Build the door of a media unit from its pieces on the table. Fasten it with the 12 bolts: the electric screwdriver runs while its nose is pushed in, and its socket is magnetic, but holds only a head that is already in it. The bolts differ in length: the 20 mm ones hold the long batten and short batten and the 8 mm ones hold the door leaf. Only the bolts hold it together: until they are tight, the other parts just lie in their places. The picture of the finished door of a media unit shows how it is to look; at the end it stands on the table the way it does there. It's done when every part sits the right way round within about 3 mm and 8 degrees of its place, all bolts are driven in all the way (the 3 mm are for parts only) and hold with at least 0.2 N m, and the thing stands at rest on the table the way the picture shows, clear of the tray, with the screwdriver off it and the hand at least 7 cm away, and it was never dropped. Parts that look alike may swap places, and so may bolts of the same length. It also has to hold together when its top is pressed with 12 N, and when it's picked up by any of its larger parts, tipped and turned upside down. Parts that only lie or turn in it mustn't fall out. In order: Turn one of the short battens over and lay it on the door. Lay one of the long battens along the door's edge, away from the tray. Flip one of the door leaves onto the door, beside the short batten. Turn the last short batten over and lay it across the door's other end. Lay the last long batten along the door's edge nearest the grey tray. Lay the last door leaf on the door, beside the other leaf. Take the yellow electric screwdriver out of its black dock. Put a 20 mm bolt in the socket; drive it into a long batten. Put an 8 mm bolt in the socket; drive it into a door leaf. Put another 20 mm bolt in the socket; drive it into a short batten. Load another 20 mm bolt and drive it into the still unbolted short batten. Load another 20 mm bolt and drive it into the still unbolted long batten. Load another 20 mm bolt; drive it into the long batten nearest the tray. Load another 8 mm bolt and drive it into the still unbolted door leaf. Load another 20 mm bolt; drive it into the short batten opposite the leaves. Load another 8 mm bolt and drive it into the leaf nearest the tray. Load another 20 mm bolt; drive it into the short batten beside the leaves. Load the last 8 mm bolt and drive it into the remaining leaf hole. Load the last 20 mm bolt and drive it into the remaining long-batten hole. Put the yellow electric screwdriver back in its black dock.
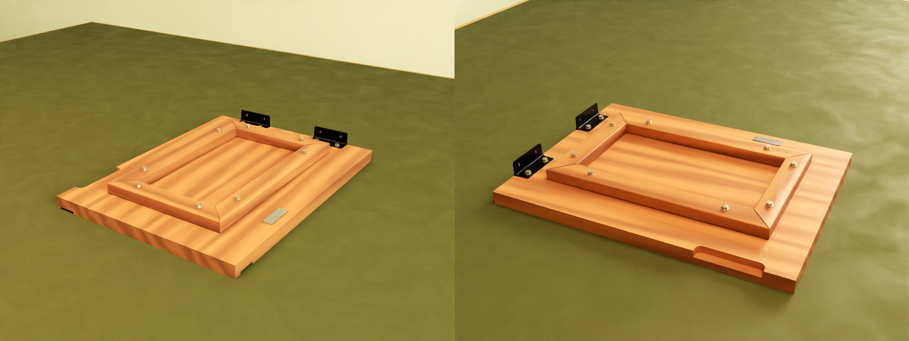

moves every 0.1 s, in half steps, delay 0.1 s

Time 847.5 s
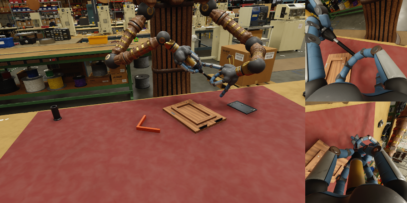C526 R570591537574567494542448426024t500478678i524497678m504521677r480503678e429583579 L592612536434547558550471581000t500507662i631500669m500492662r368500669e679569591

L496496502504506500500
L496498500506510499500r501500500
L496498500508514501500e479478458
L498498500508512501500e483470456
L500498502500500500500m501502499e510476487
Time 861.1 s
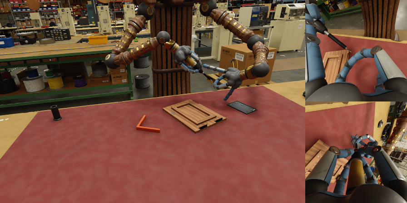C526 R570591537574567494542448426024t500478678i524497678m504521678r480503678e429583579 L598618535434547558551471581000t500507662i640500663m500493662r364500666e681566590

R476498503 L512496503t500504501i504500496m500496500r493500494
R458496503 L522494499500500498500t500505501i505500495m500495501r491500493e505486495
R446496501500500502500 L530494496499498494500t500504501
R449498492499498508500 L539498493496496486500r496500497
R463504478498496516500i462502474 L549506490493492475500
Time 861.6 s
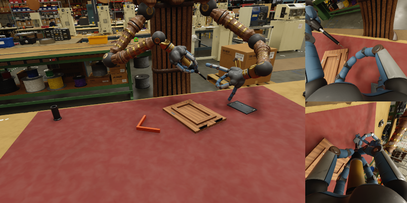C526 R560591537573568494542448426024t500478678i524497678m504521678r480503678e421580585 L604617534435550557549470582004t500512663i645500658m500488663r354500658e685563592

R491510455499494526500 L556514483489484461500e537456506
R517510438498492532500 L560522479488480451500
R532508430498492534500e554420365 L556526477486478449500
R538506431496492535500 L550526478482476452500
R540504429496492535500 L548526480480474452500
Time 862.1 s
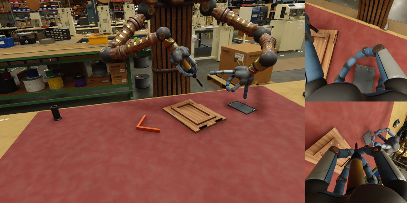C526 R560594524556583497558459429024t500478678i524497678m504521677r480503678e427566563 L618623529450575544525464590005t500513663i646500657m500488663r354500657e693553594

R543504426496492535500e595418388 L548526480478472452500
R547506424496492537500 L549528476476470453500e523460505
R551508419499490538500 L551534476474468455500
R549512420499490540500 L550536478473470457500
R544520428498492536500e628438444 L540534481476476465500
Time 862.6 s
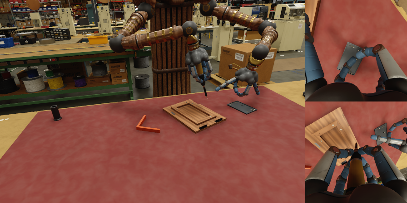C526 R571598503525597500574481436024t500478678i524497678m504521677r480503678e455544534 L633632521480597517485480597005t500513663i646500657m500488663r354500657e700543597

R533524442498492531500r537496472 L527528487481482474500
R521526459498494520500 L513522494488488485500
R511524474497496512500 L506514499493494493500
R501520488t499526484r537496473 L500506502
R496514497t499526484
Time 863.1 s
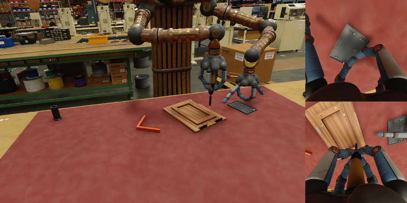C526 R580605488500600502581501442024t500478678i524497678m504521677r481503678e481534525 L641640517499600501468499595005t500513663i646500657m500488663r354500657e701543598

R494506503t499526484
R496500502t499526484
Rt499526484
Rt499526484
Rt499526484
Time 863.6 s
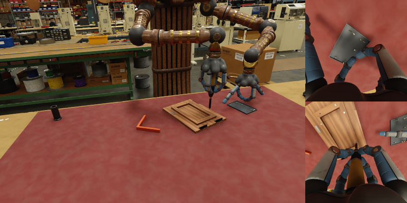C526 R579607487500600501581500442024t500478678i524497678m504521677r480503678e482535525 L641641517500600500468500595005t500513663i646500657m500488663r354500657e701543599

Rt499526484
Rt499526484
Rt499526484
Rt499526484
Rt499526484
Rt499526484
Rt499526484
Rt499526484
Rt499526484
Rt499526484
Rt499526484
Rt499526484
Rt499526484
Rt499526484
Rt499526484
Rt499526484
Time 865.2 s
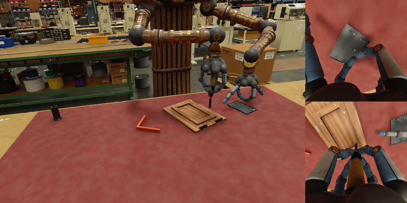C526 R579607487500600501581500442024t500478678i524497678m504521677r480503678e481535525 L641641517500600500468500595005t500513663i646500657m500488663r354500657e701543599

Rt499526484
Rt499526484
Rt499526484
Rt499526484
Rt499526484
Rt499526484
Rt499526484
Rt499526484
Rt499526484
Rt499526484r537495473
Rt499526484
Rt499526484
Rt499526484
Rt499526484
Rt499526484
Rt499526484
Rt499526484
Rt499526484
Rt499526484
Rt499526484
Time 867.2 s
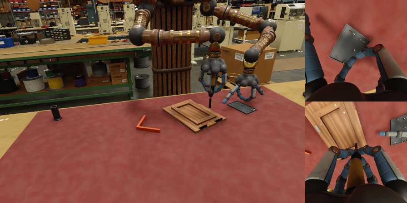C526 R579607487500600501581500442024t500478678i524497678m504521677r480503678e481535525 L641641517500600500468500595005t500513663i646500657m500488663r354500657e701543599

Rt499526484
Rt499526484
Rt499526484
Rt499526484
Rt499526484
Rt499526484
R496498502t499526484
R496502500t499526484
R496506500t499526484
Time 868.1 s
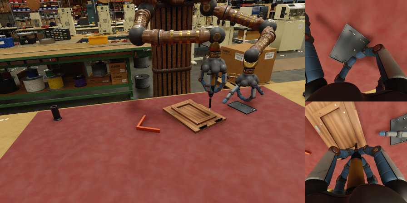C526 R579607487500600501581500442024t500478678i524497678m504521677r480503678e481535525 L641641517500600500468500595005t500513663i646500657m500488663r354500657e701543599

R496506500t499526484
R496504500t499526484
R498502502t499526484
Rt499526484
R498496502t499526484
